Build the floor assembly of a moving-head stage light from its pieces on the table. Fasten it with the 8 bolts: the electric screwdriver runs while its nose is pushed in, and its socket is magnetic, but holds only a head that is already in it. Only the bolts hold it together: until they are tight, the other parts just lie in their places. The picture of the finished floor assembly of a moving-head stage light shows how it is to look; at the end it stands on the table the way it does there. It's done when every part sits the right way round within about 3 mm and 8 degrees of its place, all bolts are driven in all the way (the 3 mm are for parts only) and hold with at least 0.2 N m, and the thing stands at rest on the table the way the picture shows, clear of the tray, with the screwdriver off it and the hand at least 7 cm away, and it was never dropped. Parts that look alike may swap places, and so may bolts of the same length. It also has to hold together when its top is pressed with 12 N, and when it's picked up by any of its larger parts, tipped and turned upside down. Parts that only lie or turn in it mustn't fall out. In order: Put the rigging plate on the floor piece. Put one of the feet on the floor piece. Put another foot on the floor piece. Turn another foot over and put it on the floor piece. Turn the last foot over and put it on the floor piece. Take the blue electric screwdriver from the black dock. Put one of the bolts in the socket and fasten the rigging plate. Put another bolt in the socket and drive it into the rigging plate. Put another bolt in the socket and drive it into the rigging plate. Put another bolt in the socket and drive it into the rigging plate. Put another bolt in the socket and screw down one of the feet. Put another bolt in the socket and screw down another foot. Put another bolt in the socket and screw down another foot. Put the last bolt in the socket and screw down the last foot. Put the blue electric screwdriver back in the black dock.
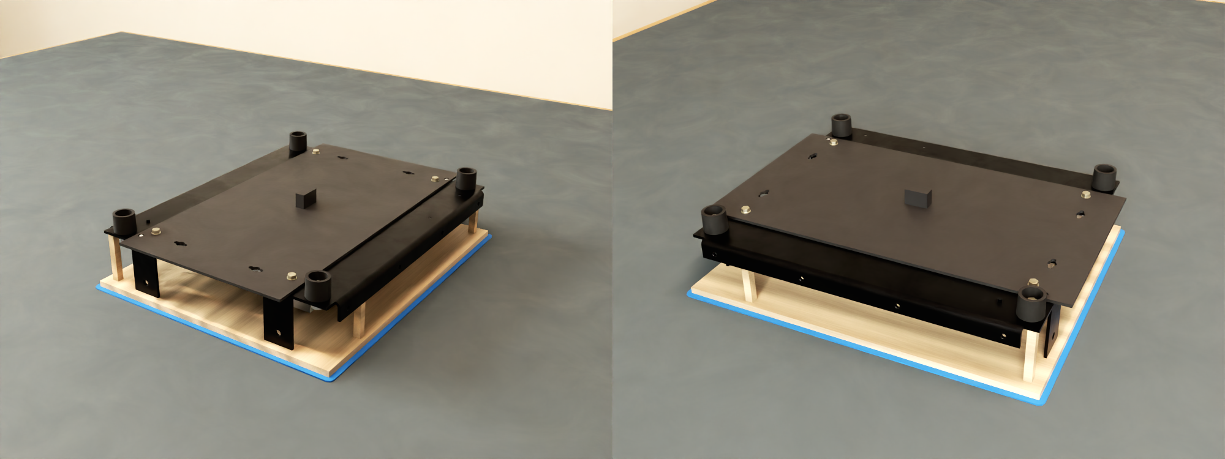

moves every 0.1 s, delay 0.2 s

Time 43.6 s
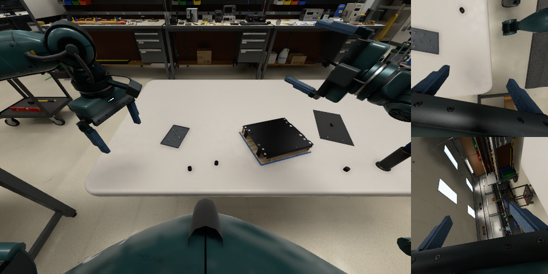C546 R555528344435485574488599509110e635544242 L442574319500600500467500406110e382524275 E500545

R454499459535476478500
R457511457534475477500
R463523458532475475500e494495522
R470534460530476473500
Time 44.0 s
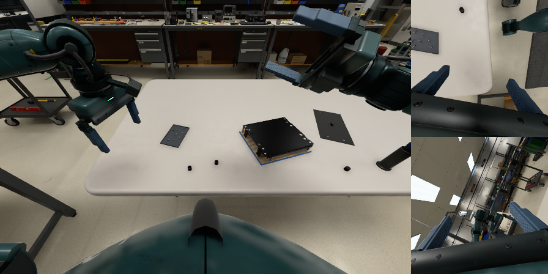C546 R533522327408479532504579562110e633546252 L442574319500600500467500406110e382524275 E500545

R479542465528476472500e493490520
R489548471525477471500 Le500503499
R498551478524478469500e492487519
R507552486522480468500 Le501504499
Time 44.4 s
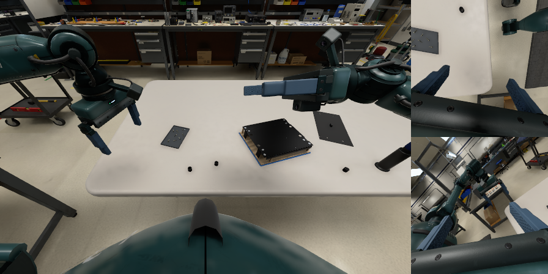C546 R522539311401512494500543590110e630546261 L442576319500600500467500406110e382526275 E500545

R515547494520482469500e492481515
R522546501518484469500 Le501504499
R528537506517486470500e492480512
R532532510514488471500 Le500503499
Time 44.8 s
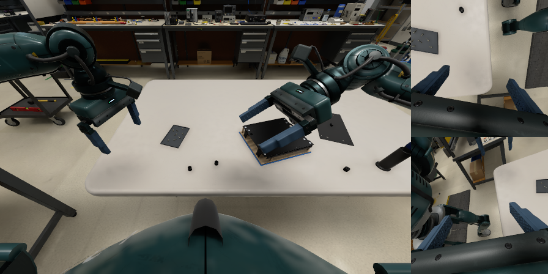C546 R525559306421558479485515598110e626541269 L442575319500600500467500406110e382525275 E500545

R533523513513490472500e492480509
R533520514511492473500
R533511516511494476500
R530508515509496479500e494488505
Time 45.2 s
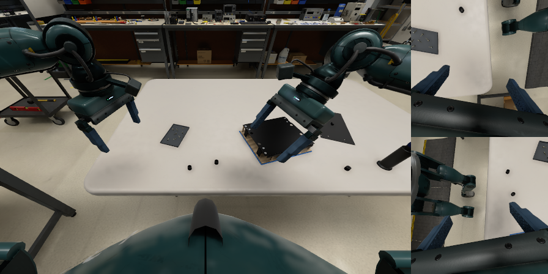C546 R539570310456589484472503596110e623532273 L442573319500600500467500406110e382524275 E500545

R527504514508496481500
R523501512506497483500
R519499510505498487500
R515499507504499490500
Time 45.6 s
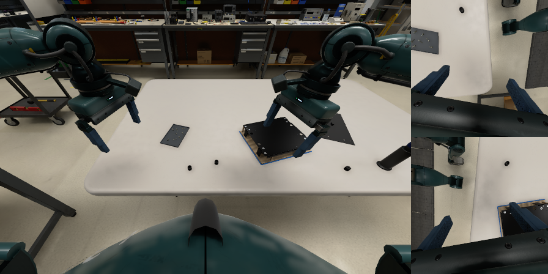C546 R551573317486599495466500594110e621527276 L442573319500600500467500406110e382523275 E500545

R510499505502500493500
R505499502501500496500
hold
R500500500
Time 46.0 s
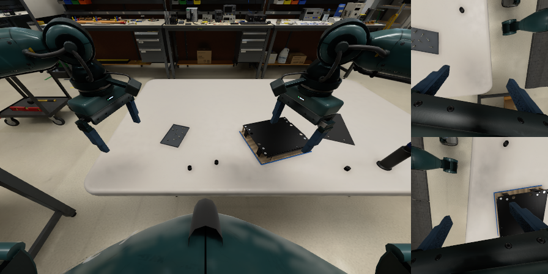C546 R557573320499600499465501594110e619525277 L442573319500600500467500406110e382523275 E500545

hold
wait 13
B501497500
B503493500
B506489500
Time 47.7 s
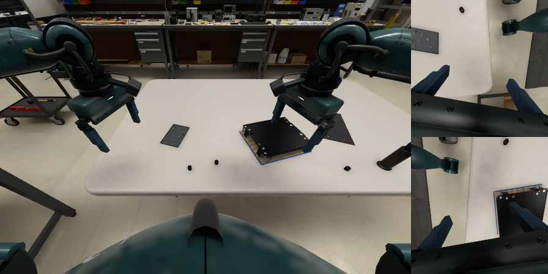C546 R557573320500600499465500594110e619524277 L442573319500600500467500406110e382523275 E500545

B508486500
B509482500
B510478500
B512475500
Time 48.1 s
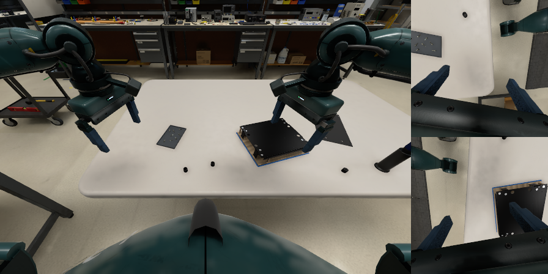C546 R557573320500600499465500594110e618524276 L442573319500600500467500406110e381523274 E500545

B514472500
B515470500
B516468500
B517465500
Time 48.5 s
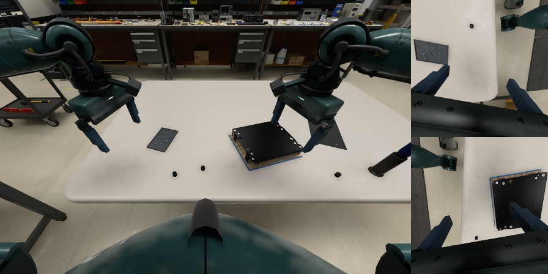C546 R557573320500600499465500594110e618524276 L442573319500600500467500406110e381523274 E500545

B518463500
B518463500
R500500500 B519462499
B519461499
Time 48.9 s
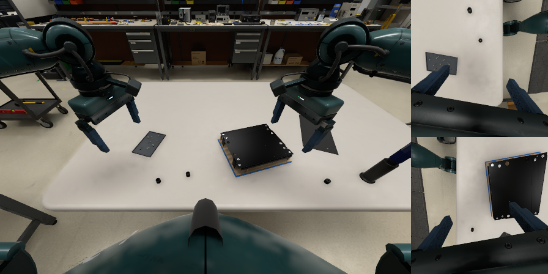C546 R557573320500600499465500594110e617524276 L442573319500600500467500406110e380523274 E500545

B519461500
B519461500
B519462500
B518463500
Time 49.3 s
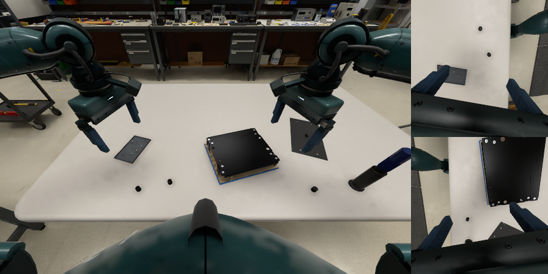C546 R557573320500600499465500594110e617525276 L442573319500600500467500406110e380523274 E500545

B517465500
B516467500
B515469500
B514471500
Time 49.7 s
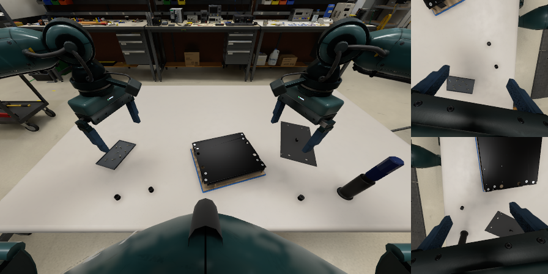C546 R557573320500600499465500594110e617525276 L442573319500600500467500406110e380523274 E500545

B513474500
B511478500
B510481500
B508484500
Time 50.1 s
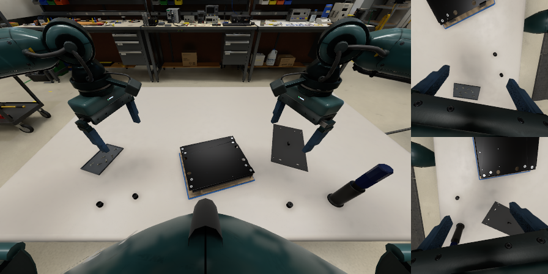C546 R557573320500600499465500594110e618525276 L442573319500600500467500406110e381523274 E500545

B506487500
B504491500
hold
hold
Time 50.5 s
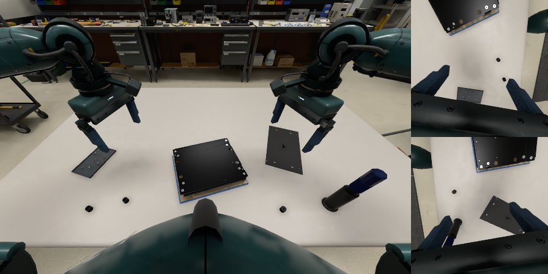C546 R557573320500600499465500594110e618525277 L442573319500600500467500406110e381523275 E500545

hold
hold
hold
hold
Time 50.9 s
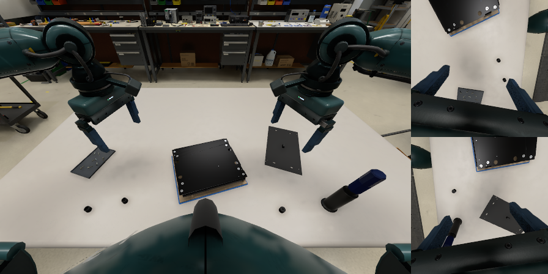C546 R557573320500600499465500594110e619525277 L442573319500600500467500406110e382523275 E500545

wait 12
R501501501500499500460
R505504503500496500460
R510509507500492500460
R516516511500487500460
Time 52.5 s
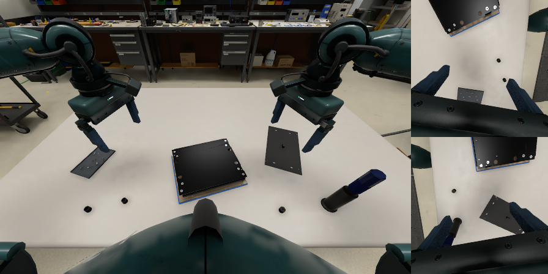C546 R557573320500600499464500593106e619525277 L442573319500600500467500406110e382523275 E500545

R521524514500482500460
R525532516500478500460
R526536517500475500460
R526540517500474500463
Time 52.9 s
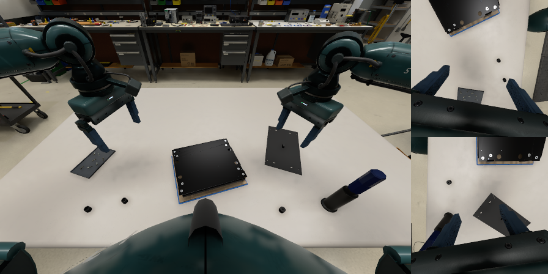C546 R563580324500600499448500585070e621529275 L442573319500600500467500406110e382523275 E500545

R525541516500475500500
R525543515501475500500e502512499
R522542514501477500500
R517538512501482500500
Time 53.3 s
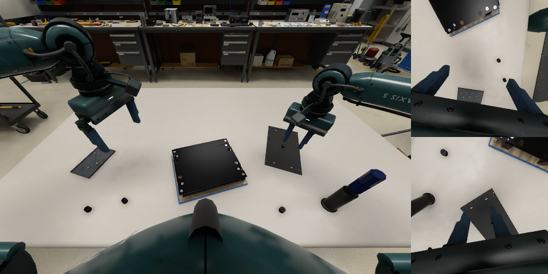C546 R574596331499600499421500561034e623536274 L442573319500600500467500406110e382523275 E500545

R513532509500487500500
R508522506500493500500
R504512503
R501505501501499500500
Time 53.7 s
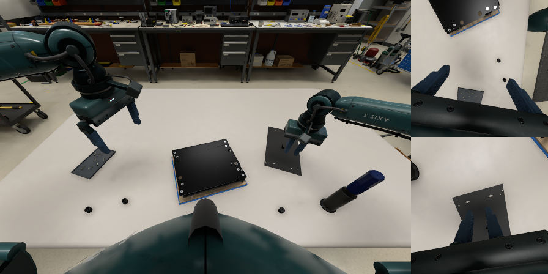C546 R582614336499600499407500536024e623542275 L442575319500600500467500406110e382524275 E500545

hold
hold
hold
hold
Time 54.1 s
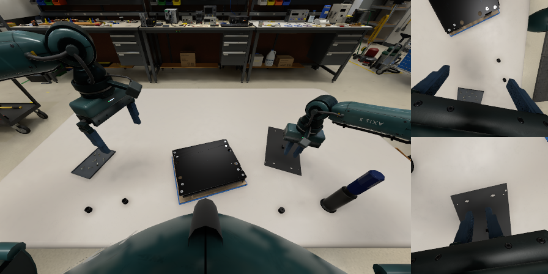C546 R583617337499600499406500534024e622543275 L442574319500600500467500406110e382524275 E500545

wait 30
R501501502
R502502506
R504504512
R506506518
R508509523
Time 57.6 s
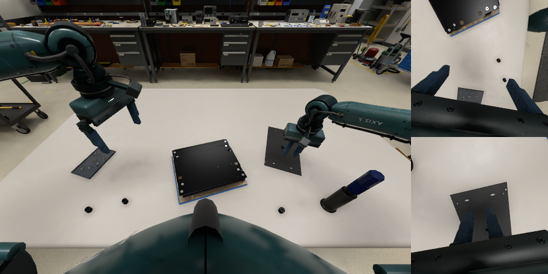C546 R583618338499600500406499534024e622543276 L442574319500600500467500406110e382524275 E500545

R510511527
R511512530
R511512530500500499500
R509513526
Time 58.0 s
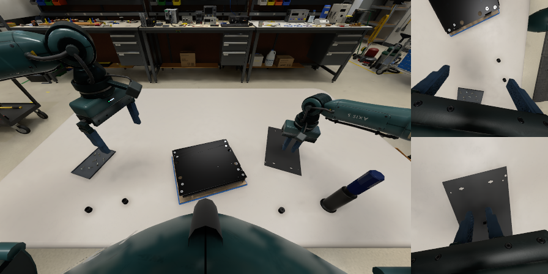C546 R587621347499600499406499534024e617545282 L442574319500600500467500406110e382524275 E500545

R508515523
R506516517
R503516510
R502513505
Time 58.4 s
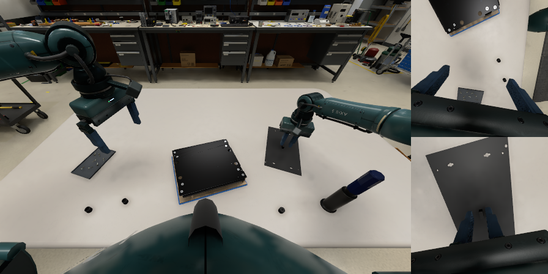C546 R591627359500600499406500534024e609550290 L442574319500600500467500406110e382524275 E500545

R501511502
R500507501
R499504500
R500502500
